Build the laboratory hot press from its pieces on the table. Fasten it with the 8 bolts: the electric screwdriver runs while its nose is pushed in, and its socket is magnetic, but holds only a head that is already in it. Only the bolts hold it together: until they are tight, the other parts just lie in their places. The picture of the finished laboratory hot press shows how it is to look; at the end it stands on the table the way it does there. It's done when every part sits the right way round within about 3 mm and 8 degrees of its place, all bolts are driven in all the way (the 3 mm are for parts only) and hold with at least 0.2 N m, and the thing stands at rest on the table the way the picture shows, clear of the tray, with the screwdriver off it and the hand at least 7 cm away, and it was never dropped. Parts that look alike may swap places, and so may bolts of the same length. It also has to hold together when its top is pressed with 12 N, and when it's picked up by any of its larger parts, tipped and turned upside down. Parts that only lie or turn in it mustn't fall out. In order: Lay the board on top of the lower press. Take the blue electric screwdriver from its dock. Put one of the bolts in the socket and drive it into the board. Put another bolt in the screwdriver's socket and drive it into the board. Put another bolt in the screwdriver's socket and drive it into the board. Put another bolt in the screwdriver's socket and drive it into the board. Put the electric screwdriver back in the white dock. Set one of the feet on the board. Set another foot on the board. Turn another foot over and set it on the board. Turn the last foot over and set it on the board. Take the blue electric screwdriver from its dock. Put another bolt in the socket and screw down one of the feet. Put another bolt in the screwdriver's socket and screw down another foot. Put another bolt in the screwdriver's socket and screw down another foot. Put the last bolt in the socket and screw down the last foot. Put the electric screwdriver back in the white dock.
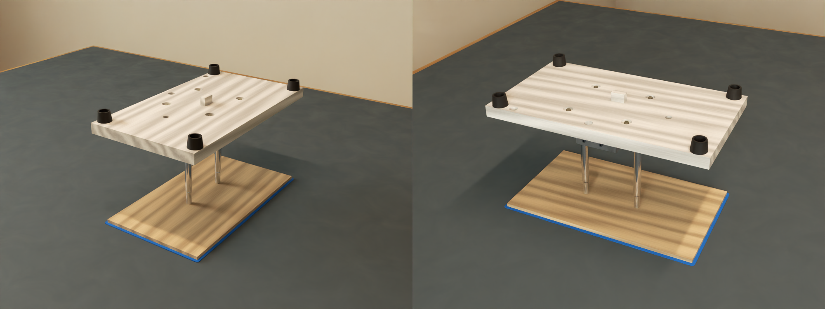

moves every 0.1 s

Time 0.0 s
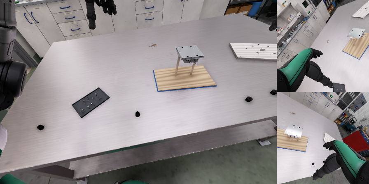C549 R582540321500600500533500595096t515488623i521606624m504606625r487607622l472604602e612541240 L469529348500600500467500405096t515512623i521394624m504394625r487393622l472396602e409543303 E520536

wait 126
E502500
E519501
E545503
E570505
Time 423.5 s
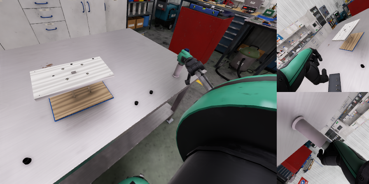C546 R591589423564510576423515563000t534555611i519536582m505537574r491532566l478532563e591580289 L385560257497594534509534406018t517476606i517430608m506456574r490460566l479461560e410582163 E459539

Rt485439514i505564545m499560552r496546557l496526543
Rt485452503i501556519m499556532r498569541l492561539
Rt488471496i498531499m500539507r499558513l494563517
Rt494487497i498513497m500518500l498538498
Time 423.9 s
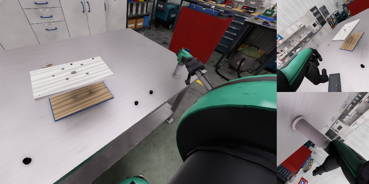C546 R591589423564510576423515562090t518493625i522599626m504598626r488597624l471587609e592579289 L385560257497594534509534406018t517476606i517430608m506456574r490460566l479461560e410582163 E459539

Rm500509499r500510498l502513495
Rl501507496
hold
hold
Rl499504498
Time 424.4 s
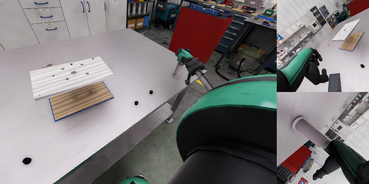C546 R591589423564510576423515562096t515488623i521604625m504606625r488607622l473601604e592579289 L385560257497594534509534406018t517476606i517430608m506456574r490460566l479461560e410582163 E459539

R493499493
R482498484
R471497476
R465496471
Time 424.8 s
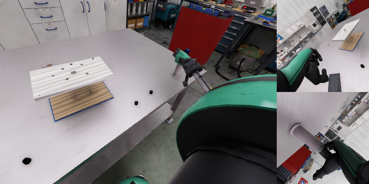C546 R584589417564510576423515562096t515488623i521604625m504606625r488607622l472604602e590583284 L385559257497594534509534406018t517476606i517430608m506456574r490460566l479461560e410582163 E459539

R464490471
R466482474
R474475480500499500500
R484471487
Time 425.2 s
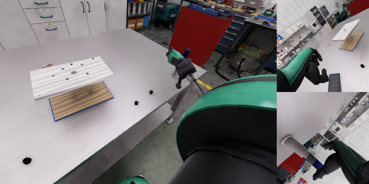C546 R570582406563510577423515562096t515488623i521604625m504606625r488607622l472604602e588587278 L385560257497594534509534406018t517476606i517430608m506456574r490460566l479461560e410582163 E459539

R492472493
R495478496
R497486498
hold
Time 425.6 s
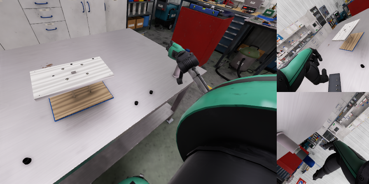C546 R569573406562510577422515561096t515488623i521604625m504606625r488607622l472604602e593585282 L388560257496594534509534407018t517476606i517430608m506456574r490460566l479461560e414582164 E459539

hold
hold
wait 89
E508500
E532500
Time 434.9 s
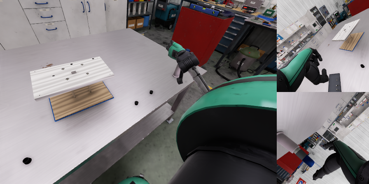C546 R567572404563510577423515562096t515488623i521604625m504606625r488607622l472604602e590585280 L385559257497594534509534406018t517476606i517430608m506456574r490460566l479461560e410582163 E459539

E565500
E598500
E620500
E625500
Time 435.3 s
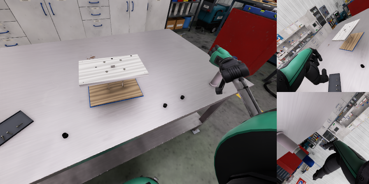C548 R615574380581510558441515580096t515488623i521604625m504606625r488607622l472604602e605586254 L401561285506594534484534407018t517476606i517430608m506456574r490460566l479461560e401583188 E479539

E612500
E582500
hold
hold
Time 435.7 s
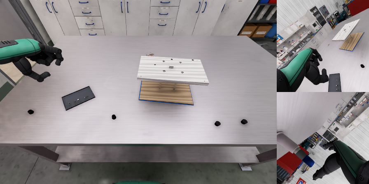C549 R672569316598510517482515597096t515488623i521604625m504606625r488607622l472604602e608582208 L438557324520594528445534424018t517476606i517430608m506456574r490460566l479461560e395579238 E502539

hold
hold
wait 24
Rr500493501l500499500
Ri501502499m501500500r500466498l502482507
